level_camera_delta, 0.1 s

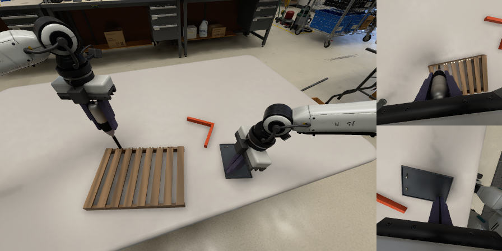R 151 511 248, -24 97 -2, 9 0 -100, 2. L -264 367 331, 0 100 -2, 100 0 -3, 36. Base. Head 1 48. Camera 535, 0 74 67, 100 0 0

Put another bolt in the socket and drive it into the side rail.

R493485499503488502498 L500505500499500500490 B500500500
